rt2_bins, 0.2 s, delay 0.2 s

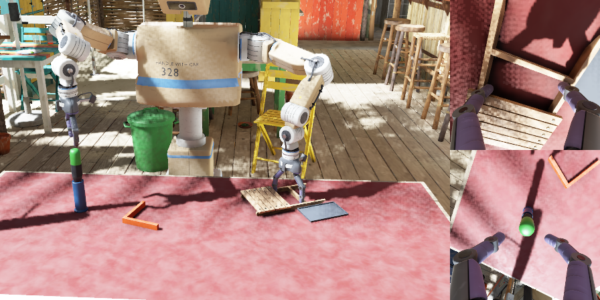R 467 -333 270, -5 -2 -100, 87 49 -5, 64, tips 0 -41 146, 0 40 147. L 352 394 24, 0 0 -100, 69 72 0, 106, tips 0 62 147, 0 -61 147. Base. Camera 1935 236 828, -93 -4 -37, -5 100 0

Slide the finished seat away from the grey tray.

0 128 128 128 128 128 128 125 128 128 128 128 128 128 125 125 128 128 128 128 9 128 128 128 128 127 128 128 128 128
